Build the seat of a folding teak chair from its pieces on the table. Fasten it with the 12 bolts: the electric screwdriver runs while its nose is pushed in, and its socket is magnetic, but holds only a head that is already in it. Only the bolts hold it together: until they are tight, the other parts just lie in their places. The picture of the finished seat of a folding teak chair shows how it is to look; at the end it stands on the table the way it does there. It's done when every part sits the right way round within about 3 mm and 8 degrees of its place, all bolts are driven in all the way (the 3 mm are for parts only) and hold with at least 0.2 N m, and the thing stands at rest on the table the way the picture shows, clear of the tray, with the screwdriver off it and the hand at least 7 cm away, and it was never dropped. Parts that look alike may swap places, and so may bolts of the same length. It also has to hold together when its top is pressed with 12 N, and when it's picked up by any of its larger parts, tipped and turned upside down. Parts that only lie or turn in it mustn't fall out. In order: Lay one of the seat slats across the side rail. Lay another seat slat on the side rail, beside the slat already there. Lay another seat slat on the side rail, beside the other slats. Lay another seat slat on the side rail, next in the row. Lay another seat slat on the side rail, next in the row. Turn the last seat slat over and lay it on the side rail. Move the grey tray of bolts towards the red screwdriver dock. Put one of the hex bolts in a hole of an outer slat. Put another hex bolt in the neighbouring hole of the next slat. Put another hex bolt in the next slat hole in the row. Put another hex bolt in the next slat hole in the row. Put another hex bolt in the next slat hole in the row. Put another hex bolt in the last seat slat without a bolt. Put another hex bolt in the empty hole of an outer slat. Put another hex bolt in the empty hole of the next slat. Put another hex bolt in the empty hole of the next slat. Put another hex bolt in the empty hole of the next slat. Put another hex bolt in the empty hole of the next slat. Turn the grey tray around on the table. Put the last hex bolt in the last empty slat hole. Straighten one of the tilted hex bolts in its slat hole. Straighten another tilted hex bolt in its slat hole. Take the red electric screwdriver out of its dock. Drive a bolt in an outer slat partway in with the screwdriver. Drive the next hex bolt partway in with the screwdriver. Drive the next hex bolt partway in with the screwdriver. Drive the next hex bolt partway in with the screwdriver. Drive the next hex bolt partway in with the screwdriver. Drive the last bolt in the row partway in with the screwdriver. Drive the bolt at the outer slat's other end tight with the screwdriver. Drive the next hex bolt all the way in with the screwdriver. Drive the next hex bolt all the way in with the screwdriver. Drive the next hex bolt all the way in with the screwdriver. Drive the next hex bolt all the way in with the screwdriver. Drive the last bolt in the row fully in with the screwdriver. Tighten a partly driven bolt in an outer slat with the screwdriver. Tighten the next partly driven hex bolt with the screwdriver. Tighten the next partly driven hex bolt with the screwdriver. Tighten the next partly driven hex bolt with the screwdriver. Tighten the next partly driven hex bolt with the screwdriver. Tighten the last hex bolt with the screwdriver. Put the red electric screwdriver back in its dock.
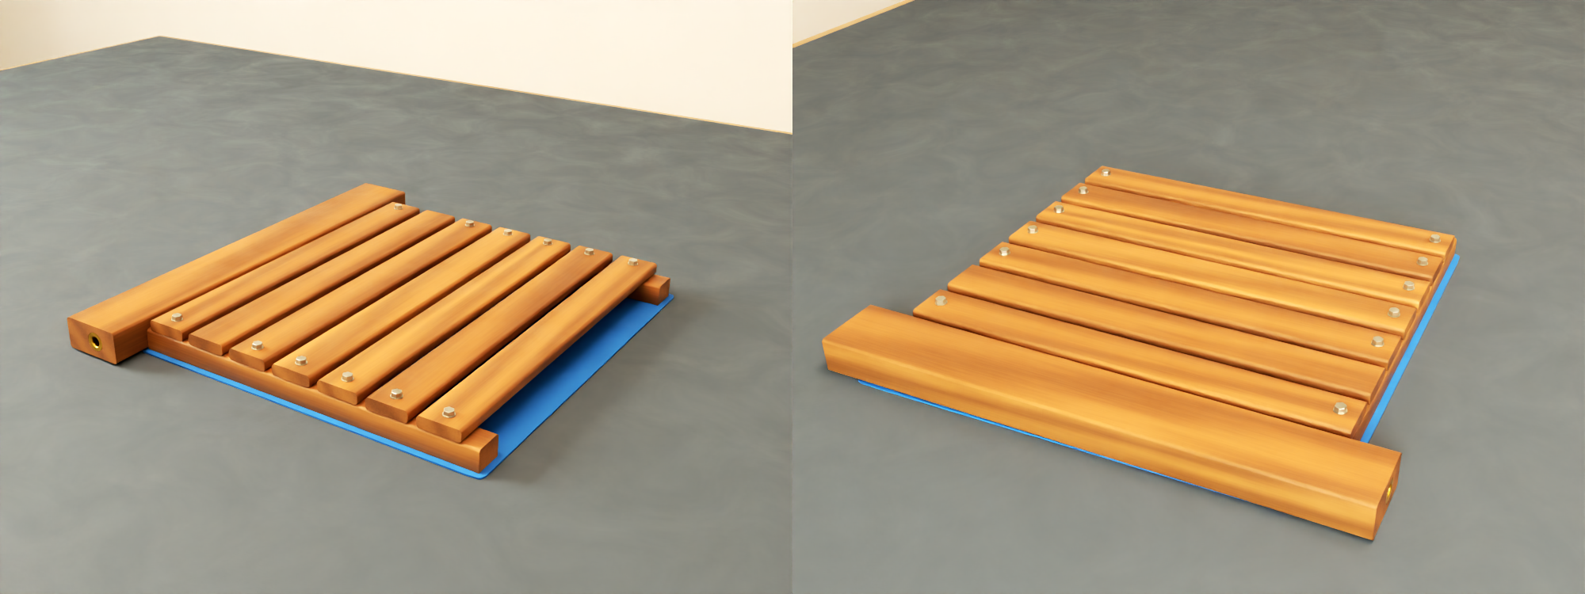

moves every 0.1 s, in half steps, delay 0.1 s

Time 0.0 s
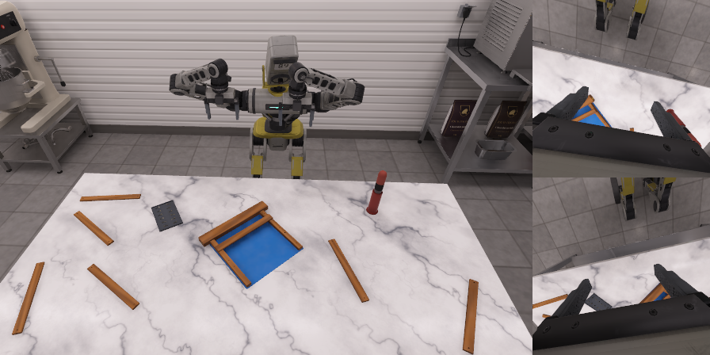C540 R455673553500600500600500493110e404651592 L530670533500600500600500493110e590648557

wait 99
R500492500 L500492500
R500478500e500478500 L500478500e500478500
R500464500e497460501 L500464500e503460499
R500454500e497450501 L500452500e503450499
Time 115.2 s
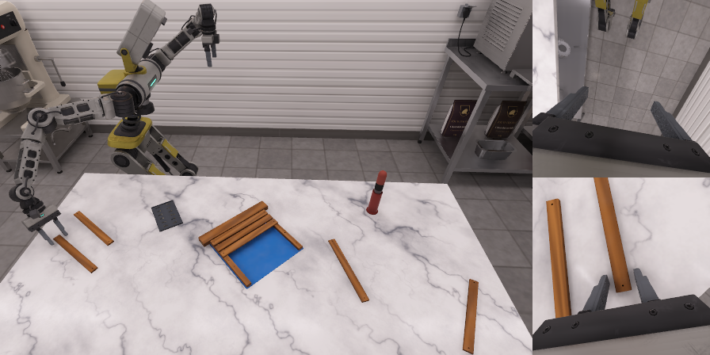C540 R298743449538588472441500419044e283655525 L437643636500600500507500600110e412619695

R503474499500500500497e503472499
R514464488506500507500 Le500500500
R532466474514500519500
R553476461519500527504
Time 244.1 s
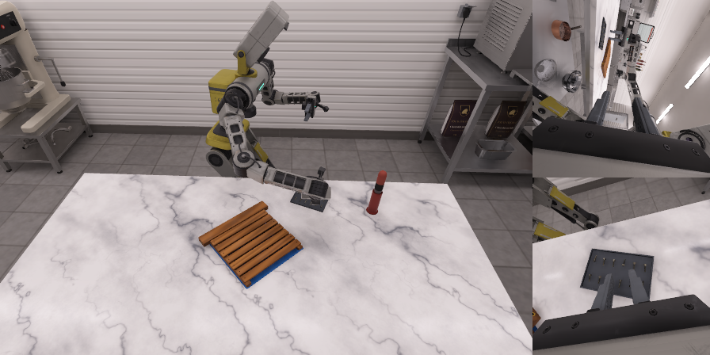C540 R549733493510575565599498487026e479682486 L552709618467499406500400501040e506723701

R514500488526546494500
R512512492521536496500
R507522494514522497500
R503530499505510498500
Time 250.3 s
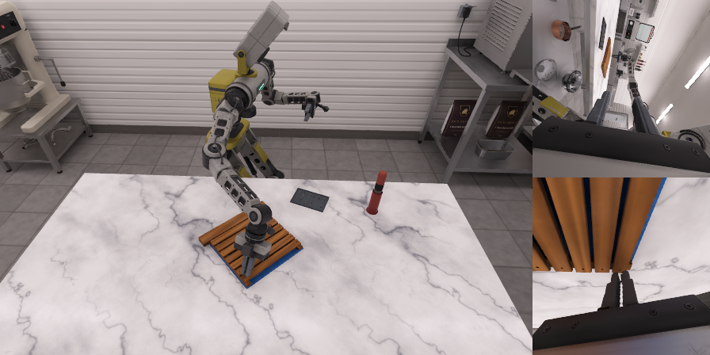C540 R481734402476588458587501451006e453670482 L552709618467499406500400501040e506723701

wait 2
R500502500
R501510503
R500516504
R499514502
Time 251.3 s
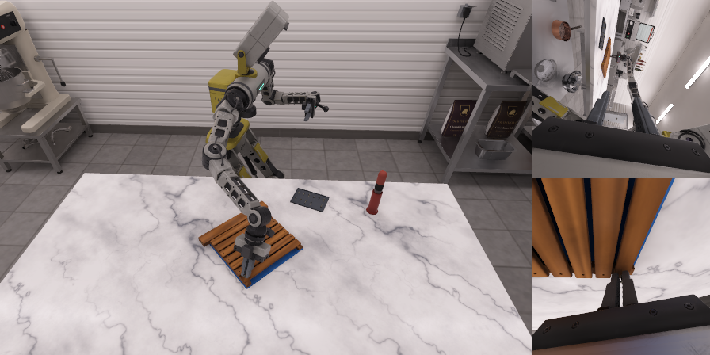C540 R481737402476588459587501451006e453671482 L552709618467499406500400501040e506723701

R498502504
R499502502
hold
hold
hold
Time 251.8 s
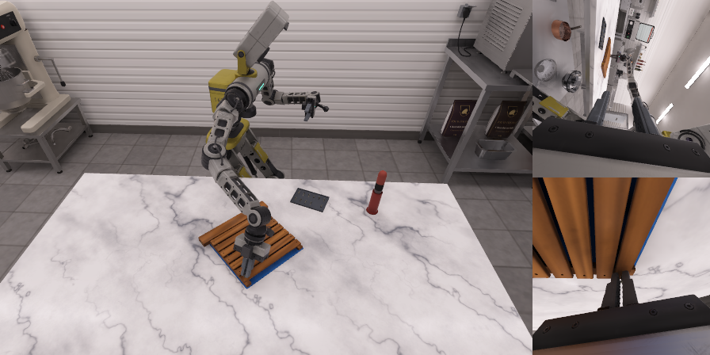C540 R480737403476588458587501451006e453670482 L552709618467499406500400501040e506723701

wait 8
R500500500498500499514
R500500500498500499507
hold
R499488502
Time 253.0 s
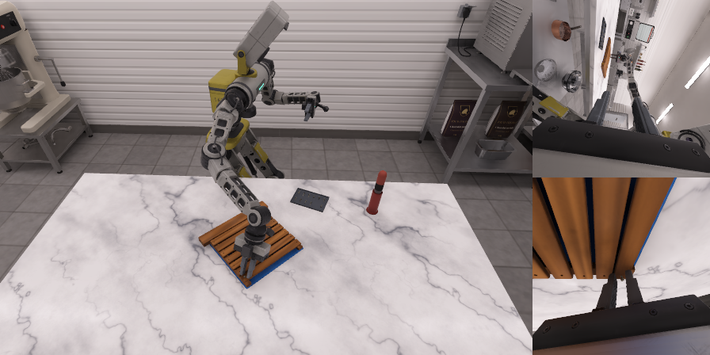C540 R481737403477588458587500451013e452670482 L552709618467499406500400501040e506723701

R501472503502500501503
R515468521509500495500
R535478547519498491503
R550490568525498487500
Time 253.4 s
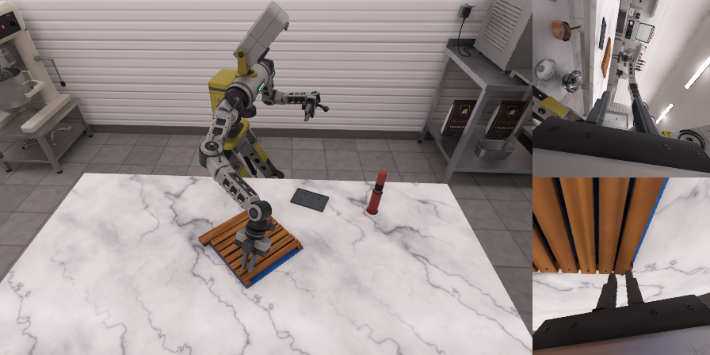C540 R483732406479590462587500452019e451668482 L552709618467499406500400501040e506723701

R559502581530500484507
R562506586533500483500
R565506590533498483500
R565506590533500483500
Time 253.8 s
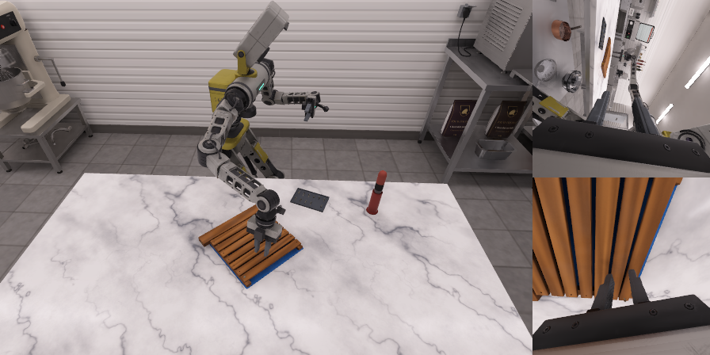C540 R496732424491598483588500453026e449667482 L552709618467499406500400501040e506723701

R563506589533500483500
R563506589533500483500
R563504589531498483500
R560502590533498483500e509500499
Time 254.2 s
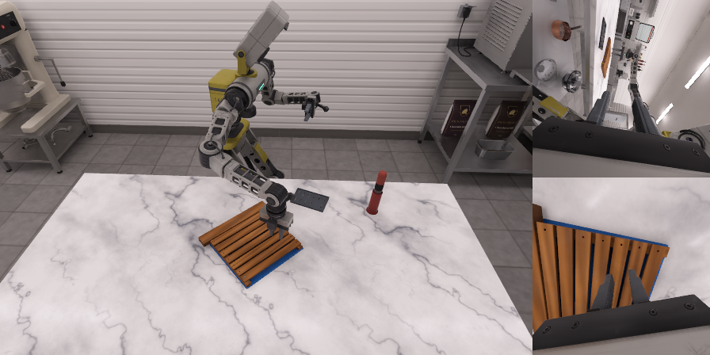C540 R510733444503600507588500453026e450668482 L552709618467499406500400501040e506723701

R558500589533500483500
R563498589533500483500
R565498590533498483500
R563496587533498483500
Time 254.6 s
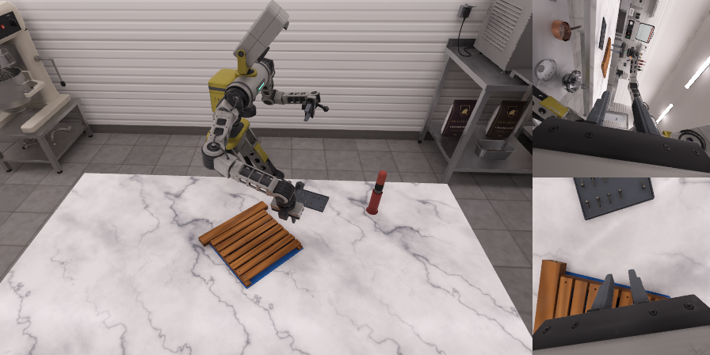C540 R524733464515594531589501454026e453669482 L552709618467499406500400501040e506722701

R560498585533500483500
R558500585531500483500
R557500587531500483500
R559498587533498483500
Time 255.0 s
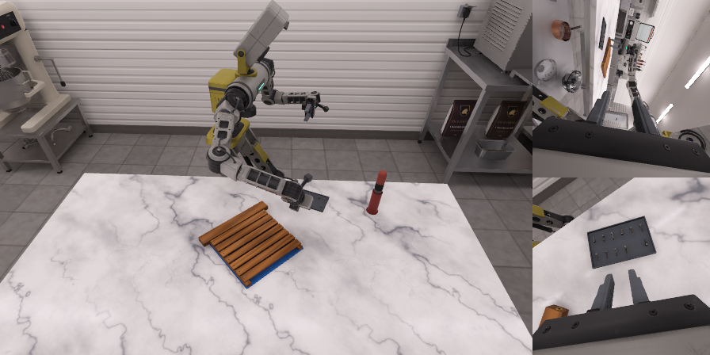C540 R537733483527581553589500455026e457673482 L552709618467499406500400501040e506722701

R559496587533498483500e529526503
R552502573528500486500
R538512555520500489500
R524524532511500494500
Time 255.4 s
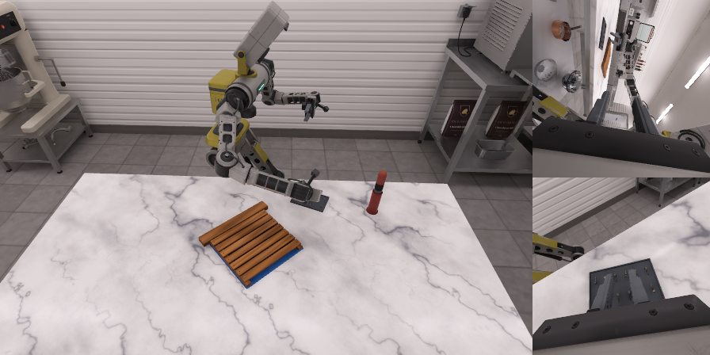C540 R549733500534564569590500456026e463679483 L552709618467499406500400501040e506723701

R511530511505500498500
R504522502
hold
hold
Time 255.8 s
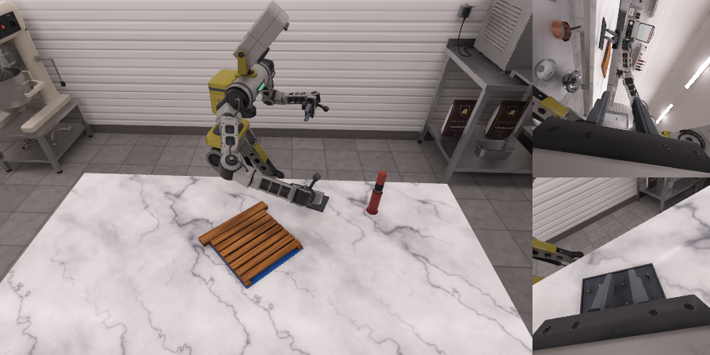C540 R552738503535560572590500456026e466684485 L552709618467499406500400501040e506723701

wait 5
R500504500500502500491
R500508500500506500500
R502512501500508500487
R502512501500506500500
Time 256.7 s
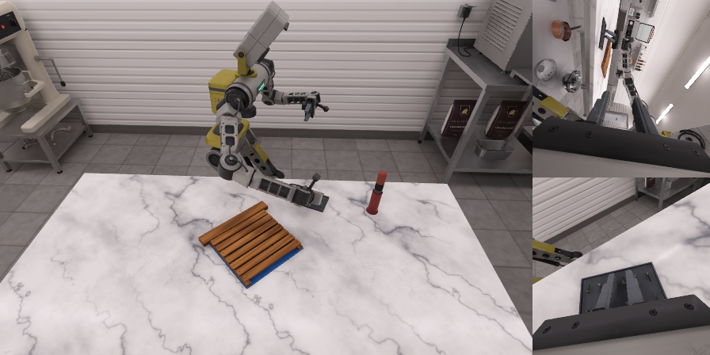C540 R552739503537560571589500454017e465684485 L552709618467499406500400501040e506723701

R500512500
R500512500500502500500
R500510500
hold
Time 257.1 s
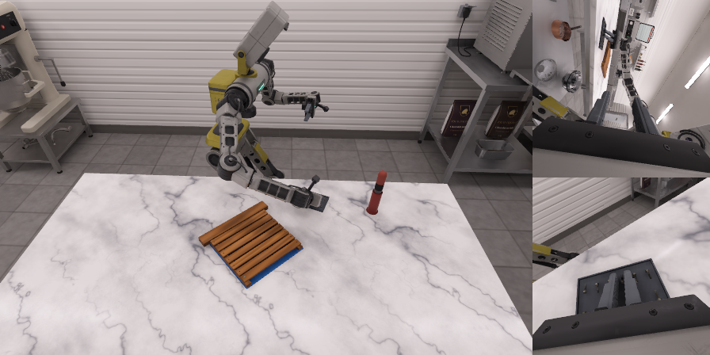C540 R552741503539560570587500451012e465685485 L552709618467499406500400501040e506723701

hold
R499502502500500500488
hold
hold
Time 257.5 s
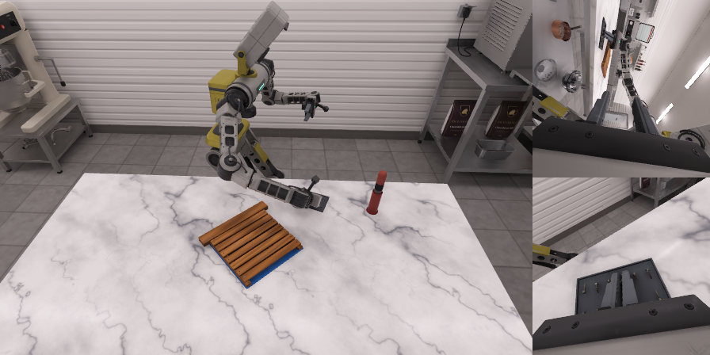C540 R552742503540560569587500451006e465685485 L552709618467499406500400501040e506723701

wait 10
R500496500
R499478497
R495460491497500501500
R487450479491502505500
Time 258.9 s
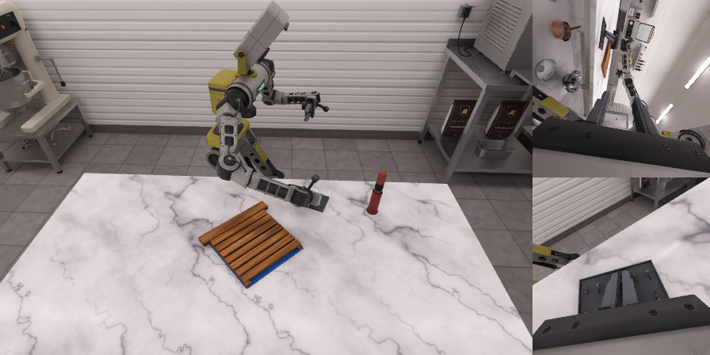C540 R551738503539561569587500451006e464684485 L552709618467499406500400501040e506723701

R473456461485504509500
R455478440479506513500
R440496425473506517500
R435502417470508520500
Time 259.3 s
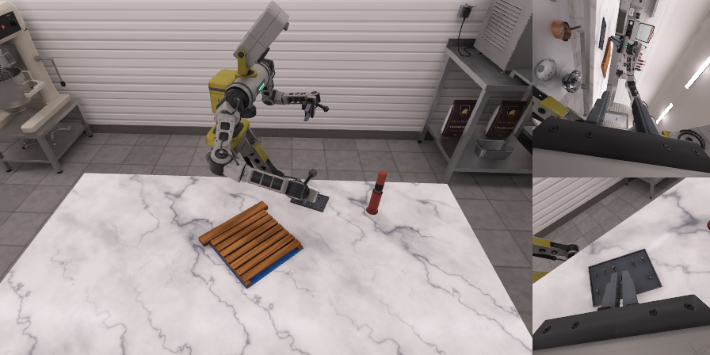C540 R544731492536572559585500448006e458676483 L552709618467499406500400501040e506723701

R434502414469508522500
R435502412469508522500
R433500411470508520500
R431500415472508521500
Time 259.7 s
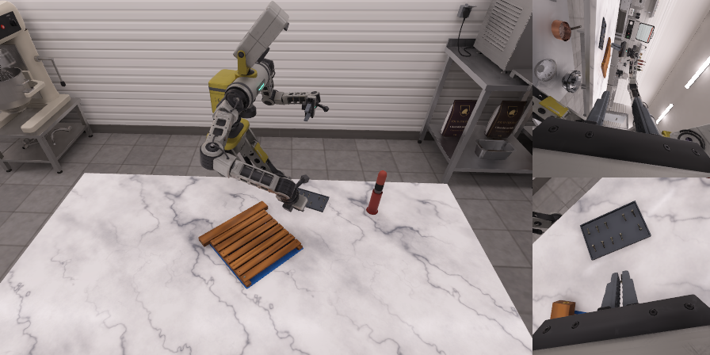C540 R529732473526589538582501442006e451669482 L552709618467499406500400501040e506723701

R433500416471508523500
R435502417470508524500
R435502417471508523500
R431500415471510523500
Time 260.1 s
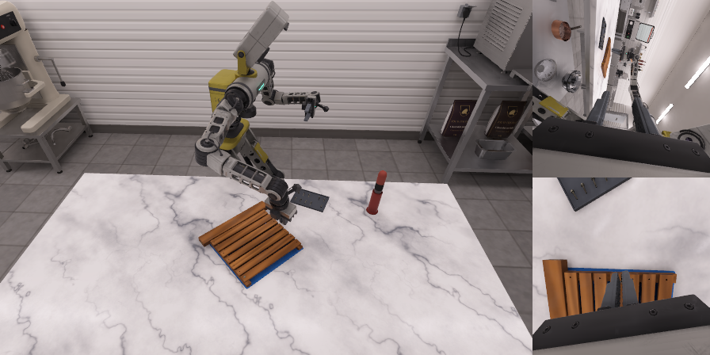C540 R514732455512598517578501437006e447665483 L552709618467499406500400501040e506723701

R431500415470510524500
R435498417472508525500
R436496415472508525500
R435496412472508525500
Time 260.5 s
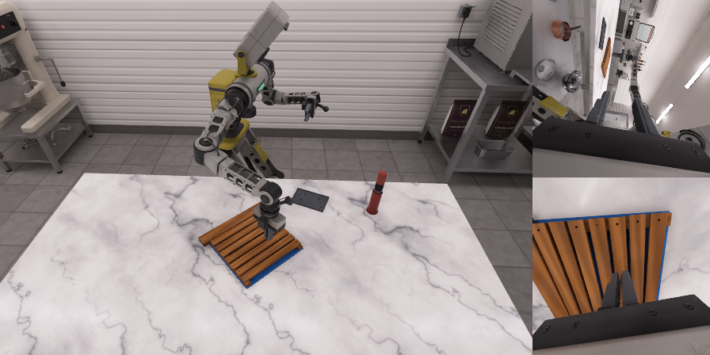C540 R499731436494600495573501431006e446664483 L552709618467499406500400501040e506723701

R432496413474508526500
R431494415474508526500
R436496419475506524500
R446502432478506521500
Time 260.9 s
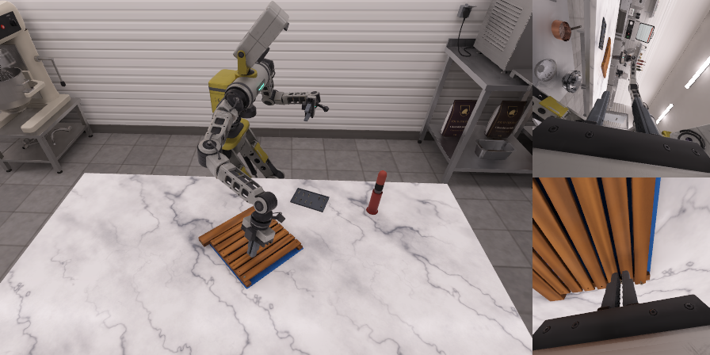C540 R484730417474594477568501427006e449667482 L552709618467499406500400501040e506723701

R461512449484504517500
R478522474490502509500
R495526491
R500516500
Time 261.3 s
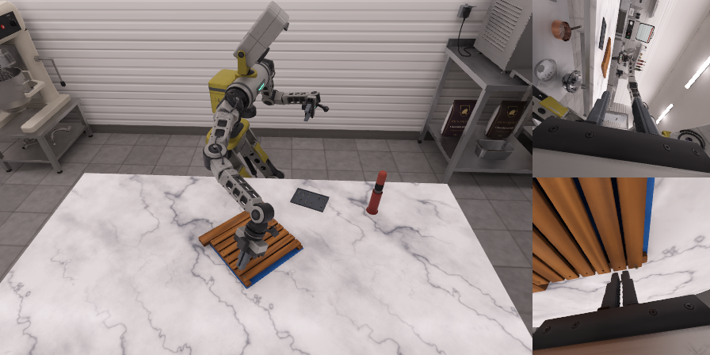C540 R476733408464588469566500425006e454670482 L552709618467499406500400501040e506723701

hold
hold
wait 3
R501504503
R503508508
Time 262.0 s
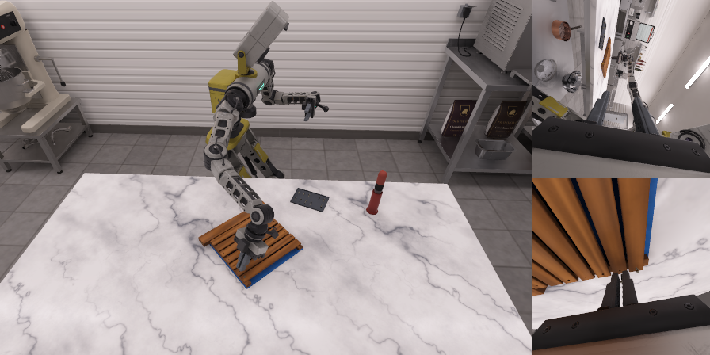C540 R476735408464588469566500425006e454671482 L552709618467499406500400501040e506723701

R501510507
R496510500
R495508496
hold
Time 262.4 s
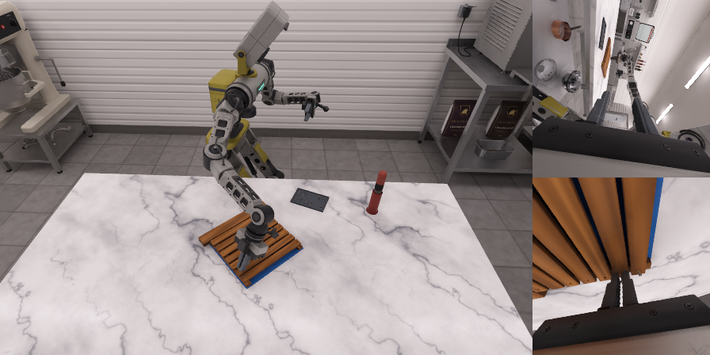C540 R476736409464588469566500425006e454671482 L552709618467499406500400501040e506723701

hold
R500506500
hold
hold
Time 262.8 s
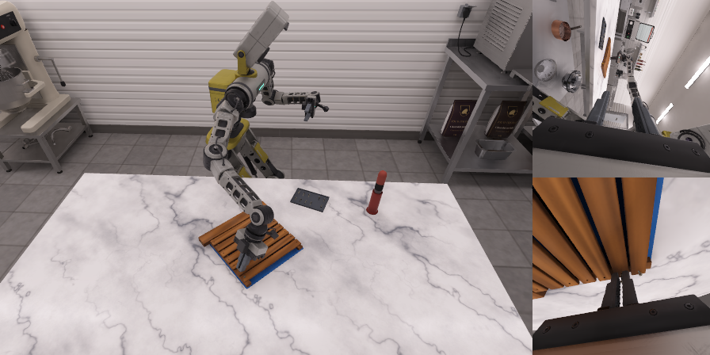C540 R476736409464588469566500425006e454671482 L552709618467499406500400501040e506723701

hold
hold
hold
hold
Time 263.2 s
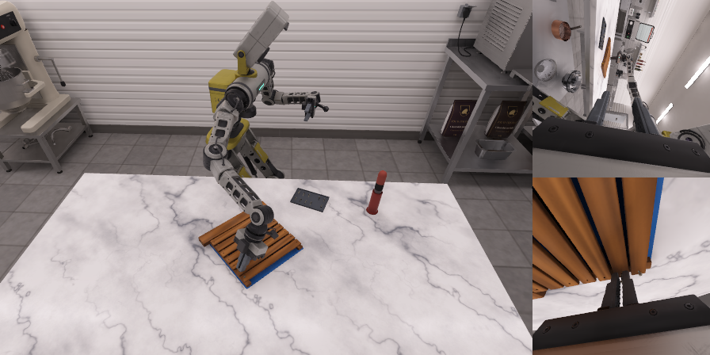C540 R476736409464588468566500425006e454671482 L552709618467499406500400501040e506723701

R500504500
R501502498
R503502499
R504502500
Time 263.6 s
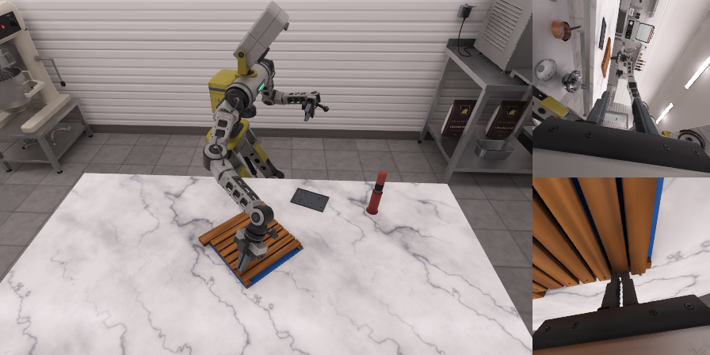C540 R476736408464588469566500425006e454671482 L552709618467499406500400501040e506723701

R503502503
R499500502
R497500497
R500502496
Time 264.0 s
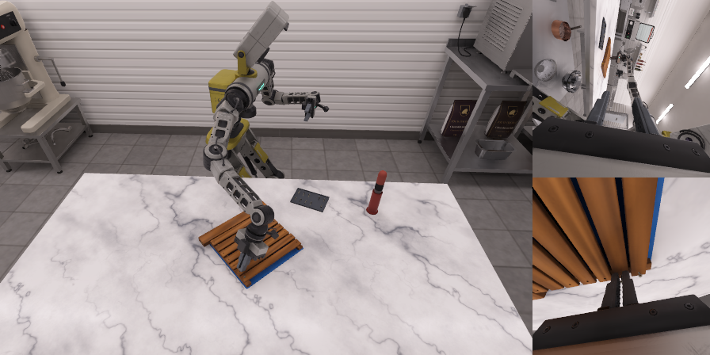C540 R476737409464588469566500425006e454671482 L552709618467499406500400501040e506723701

R501502498
R500502500
hold
hold
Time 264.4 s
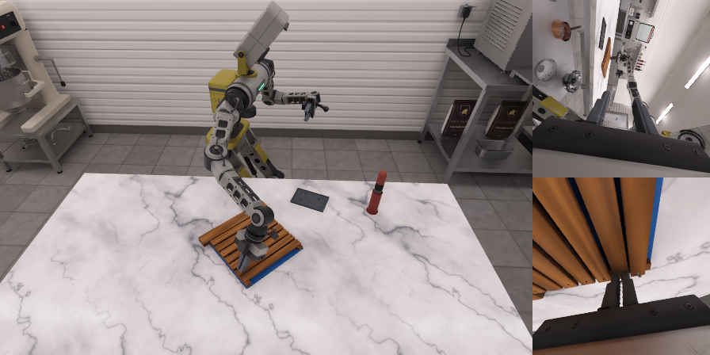C540 R476737408464588469566500425006e454672482 L552709618467499406500400501040e506723701

hold
hold
hold
hold
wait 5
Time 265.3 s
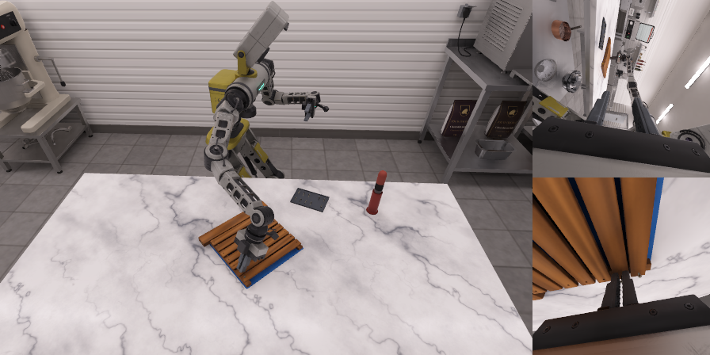C540 R476737408464588469566500425006e454672482 L552709618467499406500400501040e506723701

hold
hold
hold
hold
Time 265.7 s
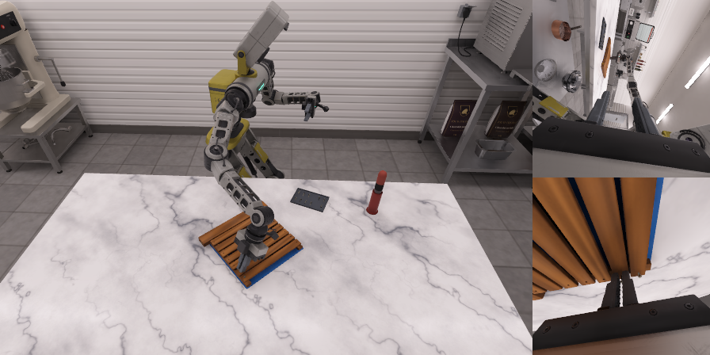C540 R476737408464588469566500425006e454672482 L552709618467499406500400501040e506723701

hold
hold
hold
hold
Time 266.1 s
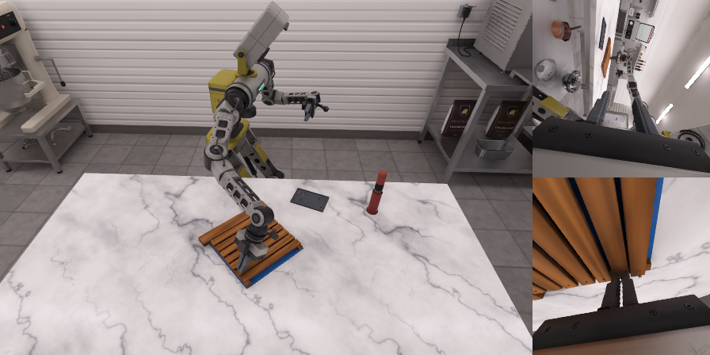C540 R476737408464588469566500425006e454672482 L552709618467499406500400501040e506723701

hold
hold
hold
hold
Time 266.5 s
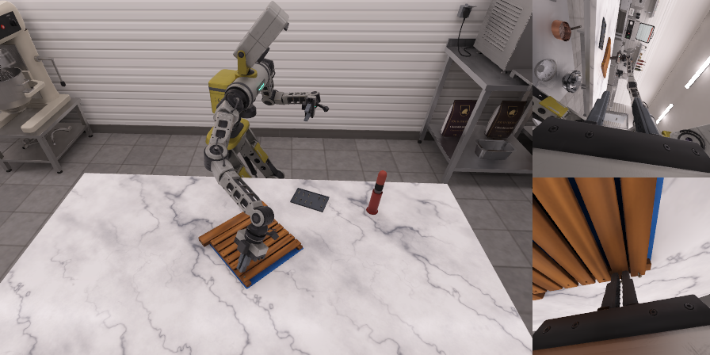C540 R476737408464588469566500425006e454672482 L552709618467499406500400501040e506723701

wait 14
R499500502
R498498506
hold
R499500502500500500514
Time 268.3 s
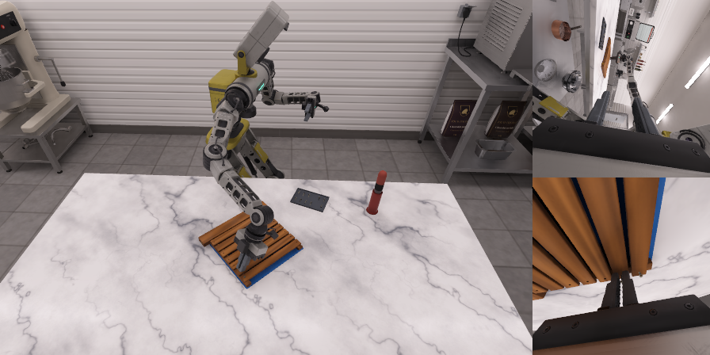C540 R476737409464588469566500425006e453671482 L552709618467499406500400501040e506723701

R500502500500500500507
hold
hold
R500498500
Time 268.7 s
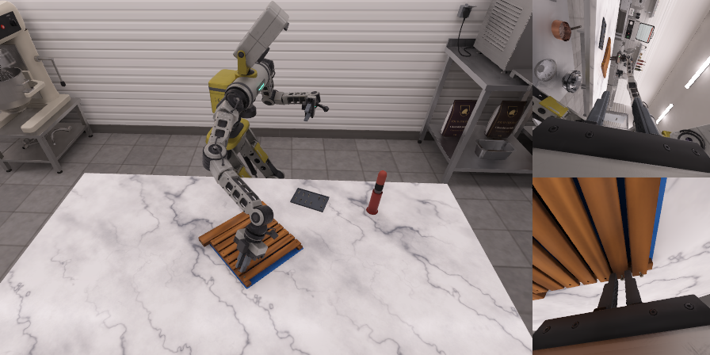C540 R476737409464588469566500425013e453671482 L552709618467499406500400501040e506723701

R502484501
R505468504503500499503
R526468526510498491500
R551478549518494482506
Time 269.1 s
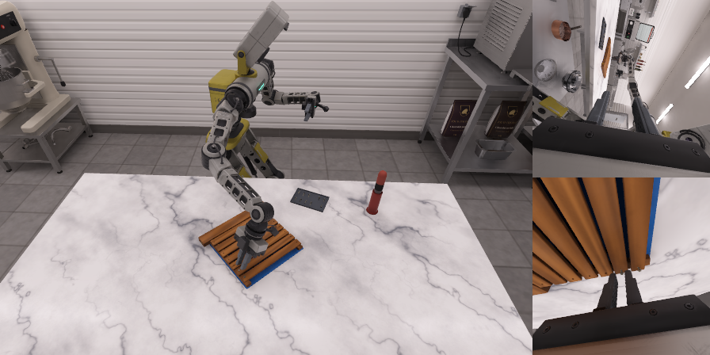C540 R477733410465589470566500425016e452670482 L552709618467499406500400501040e506723701

R571490564523490475500
R579500572526490474506
R581506577529490473500
R580508579531490472500
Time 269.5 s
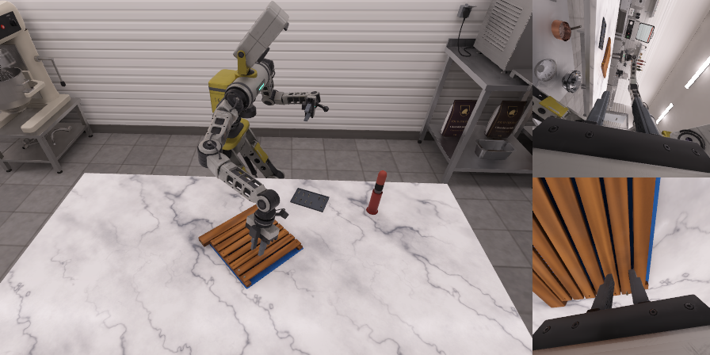C540 R493731424484598485571501430026e450667482 L552709618467499406500400501040e506723701

R579506576530488474500
R581502575530488474500e514502497
R581504577532490474500
R578504578532490474500
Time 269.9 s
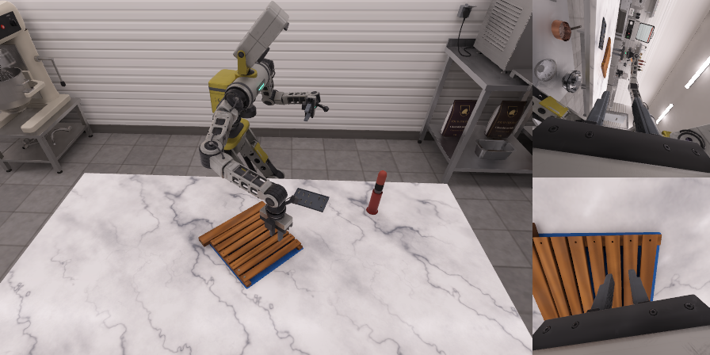C540 R510732441505600507577501436026e451668482 L552709618467499406500400501040e506723701

R577506580532490476500
R577502580532490476500
R575502579533490477500
R577502575533490477500
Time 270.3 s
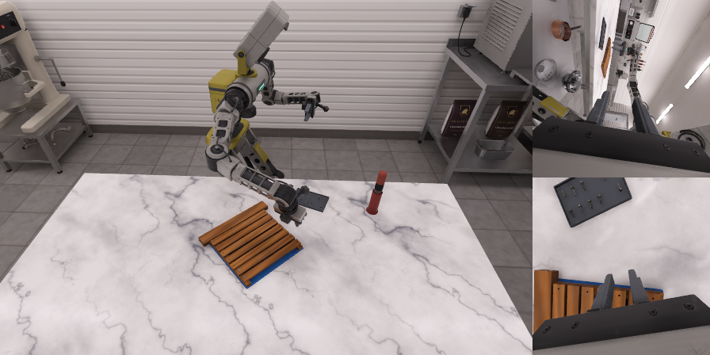C540 R528733459521592532582501443026e456671482 L552709618467499406500400501040e506723701

R579500576533490479500
R579498576533490479500
R577496575534490480500
R571496573534490482500
